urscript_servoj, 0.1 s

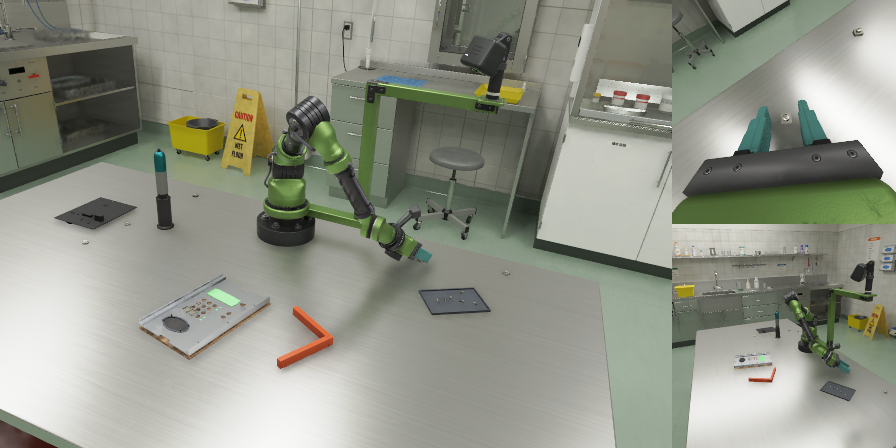R joints -32 48 40 127 65 34 15, -32 394 28, -70 45 -56, 54 84 -1, 40. Camera 1200 601 703, -84 -31 -44, -38 92 7
servoj([-0.5632, 0.8324, 0.6920, 2.2116, 1.1273, 0.5906, 0.2563])
rq_move(147)

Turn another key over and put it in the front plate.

servoj([-0.5641, 0.8631, 0.6878, 2.2052, 1.1411, 0.5753, 0.2298])
rq_move(158)
